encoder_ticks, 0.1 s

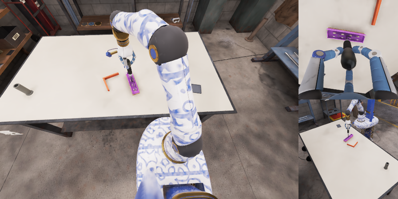R joints -24 32 7 77 -4 69 34, 536 257 204, 5 2 -100, 100 -6 5, 29, tips 0 -22 145, 20 8 146, -18 15 145. Torso joints 454. Base. Camera 5 148 701, 48 -2 -88, -5 -100 0
1776,2411,2128,2920,2000,2828,2439,29,0,-22,145,20,8,146,-18,15,145,454,0,0,2048

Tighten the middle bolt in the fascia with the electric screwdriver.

1775,2412,2126,2921,1998,2826,2442,14,-1,-2,136,-3,9,137,6,-13,124,454,0,0,2048
